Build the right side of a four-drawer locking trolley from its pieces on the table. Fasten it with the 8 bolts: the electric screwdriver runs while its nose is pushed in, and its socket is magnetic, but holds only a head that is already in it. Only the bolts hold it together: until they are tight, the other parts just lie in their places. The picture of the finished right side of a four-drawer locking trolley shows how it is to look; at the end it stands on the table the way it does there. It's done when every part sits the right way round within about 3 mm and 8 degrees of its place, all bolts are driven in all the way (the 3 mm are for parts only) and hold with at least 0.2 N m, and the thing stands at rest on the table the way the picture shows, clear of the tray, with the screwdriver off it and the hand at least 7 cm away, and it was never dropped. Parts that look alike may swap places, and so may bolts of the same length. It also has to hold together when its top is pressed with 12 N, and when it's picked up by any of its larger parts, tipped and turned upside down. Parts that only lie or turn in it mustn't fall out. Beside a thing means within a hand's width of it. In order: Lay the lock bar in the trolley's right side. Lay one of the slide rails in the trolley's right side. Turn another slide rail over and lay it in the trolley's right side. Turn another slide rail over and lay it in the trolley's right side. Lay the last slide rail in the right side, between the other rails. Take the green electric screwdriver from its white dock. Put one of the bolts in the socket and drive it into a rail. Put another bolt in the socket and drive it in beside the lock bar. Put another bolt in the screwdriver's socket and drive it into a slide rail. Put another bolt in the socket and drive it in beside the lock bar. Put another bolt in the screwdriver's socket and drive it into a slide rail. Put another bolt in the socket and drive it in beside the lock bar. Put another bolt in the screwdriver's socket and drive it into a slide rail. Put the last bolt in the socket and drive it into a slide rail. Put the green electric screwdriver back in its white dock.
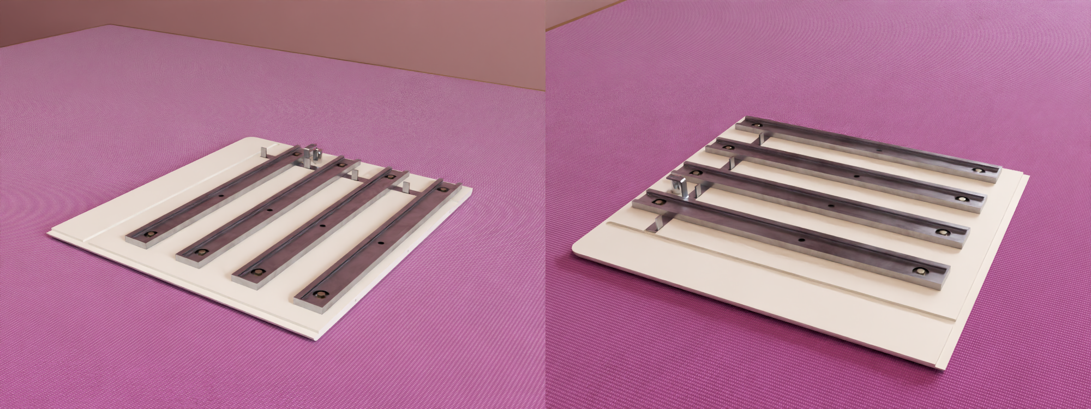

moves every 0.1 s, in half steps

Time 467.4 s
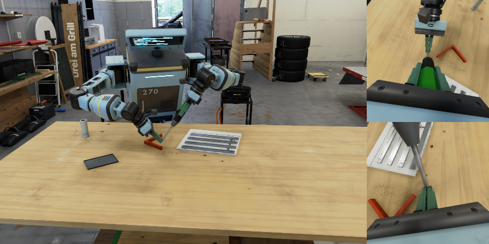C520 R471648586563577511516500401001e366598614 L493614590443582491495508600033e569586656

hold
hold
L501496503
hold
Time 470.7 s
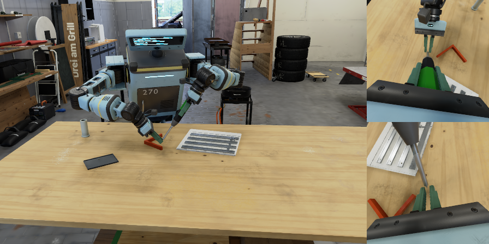C520 R470648586563577511516500401016e366598614 L493614590443582491495508600033e570586656

hold
R497498501
R494496500 L506492502501500498500
R484492498501502503500 L510488508500500494500
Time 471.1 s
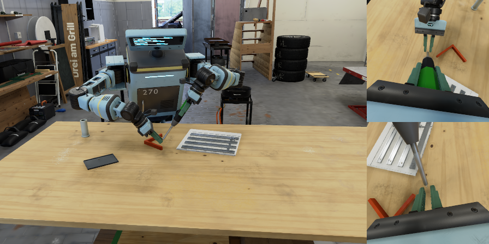C520 R470648586563577511516501401014e366598614 L493614590443582491495508600033e570585656

R462490495506508506500 L514488516502500482500
R439492491510518512500 L514496526505500468500e491456495
R417498487516528521500 L512502536509500452500
R403506486520536526500 L514512543510500444500
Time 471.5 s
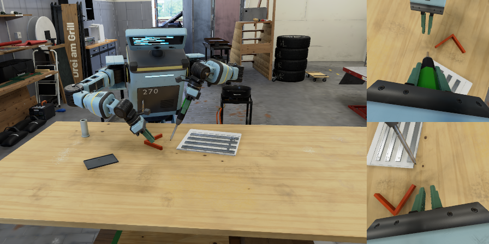C520 R460646585558581509506507400014e359594616 L496613594460591494497506600033e567577655

R397512486523544532500 L511522540509500446500
R396516488520546533500 L508526531507500456500
R397516486518548532500 L506530519506500472500
R396516488516550531500e465476519 L505532510504500484500e488498493
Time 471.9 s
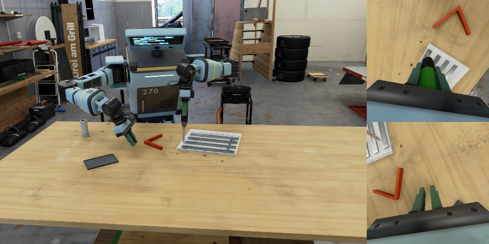C520 R438649582541591507471520406014e350590621 L499618602495600499498501600033e561571651

R396512488513550530500 L502526505
R395510490510550531503 L499514502
R396512488508552531500 L499502502
R400516487506552530496
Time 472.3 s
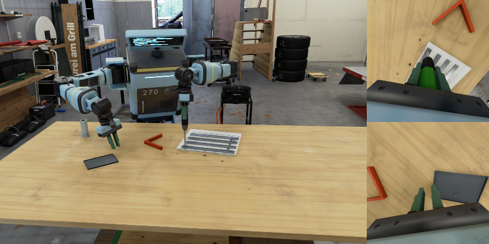C520 R412653579519598503430515430017e343586626 L499623603500600500498499600033e560572650

R405518487503548527500
R417520487500542523500e484494514
R442524490498530516500
R466524494498518510500
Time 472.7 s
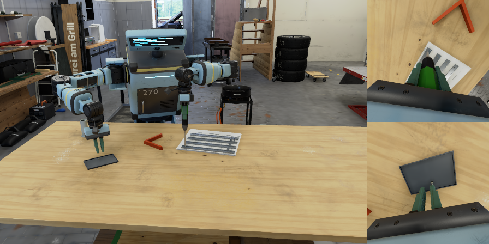C520 R395657576503600500410503456013e339586629 L499623603499600501498499600033e560572650

R484522496500508506500
R494514498
R500508500
hold
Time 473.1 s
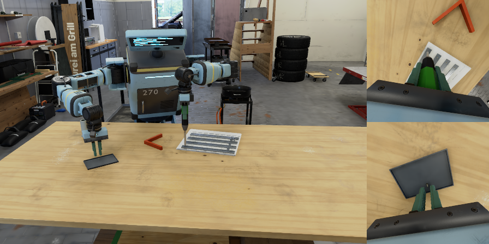C520 R392660575500600500409500459013e340587629 L499623603499600501498499600033e560572650

hold
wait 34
L500498500
R500502500500502500500 L500500500
R500508500 L502504501
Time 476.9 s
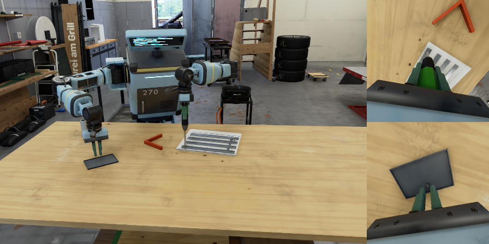C520 R393661575500600500409500459013e340587629 L499624603499600500498500600033e560572650

R502514501500504500500 L500510500
R502520501500504500500 L500512500
R500520500 L497508501
R498518499500502500500 L497504501
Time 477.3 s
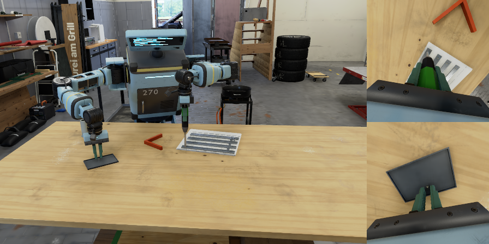C520 R393664575500600500408500461013e340588628 L499626603499600500498500600033e560574650

R500512500
R500508500 L500500500500500500500
hold
hold
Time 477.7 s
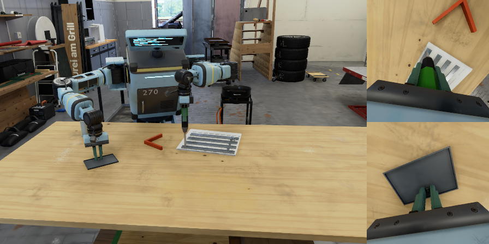C520 R393666575500600500408500462013e340589628 L499626603500600500498500600033e560573650

R500500500500500500487
hold
hold
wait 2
R501498498
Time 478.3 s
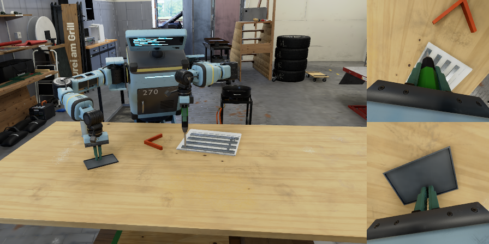C520 R393666575500600500408500462006e341589628 L499626603500600500498500600033e560573650

R503498497
R504498495
R504500495500500500514
R503502497500500500507
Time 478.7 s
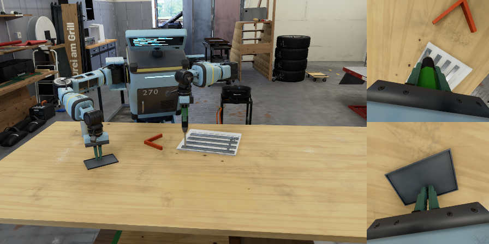C520 R393666574500600500408500462006e341589627 L499626603500600500498500600033e560573650

hold
hold
hold
R498494499
R498488499
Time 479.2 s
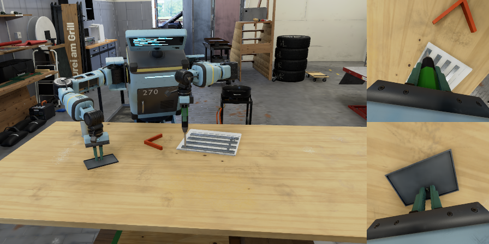C520 R394666574500600500408500462013e341589627 L499626603500600500498500600033e560573650

R499480502
R498476506500500500503
R497478508
R497484508500500500496
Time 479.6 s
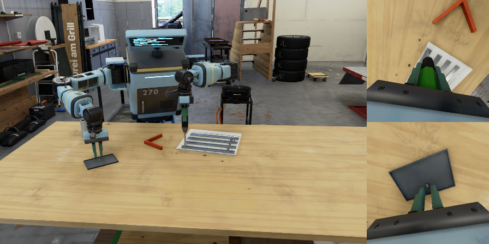C520 R393661575500600500408500462016e340587628 L499626603500600500498500600033e560573650

R501492504
R499496502
hold
hold
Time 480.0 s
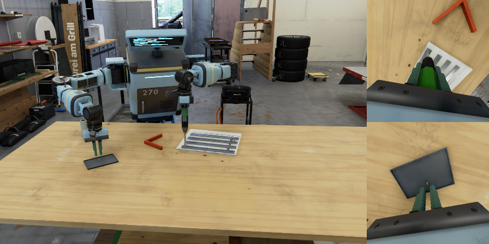C520 R393660576500600500408500462012e339587629 L499626603500600500498500600033e560573650

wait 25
R500504500
R500508500500498500500 L503500499
R500514500500494500500
R502520501500492500500 L504500499
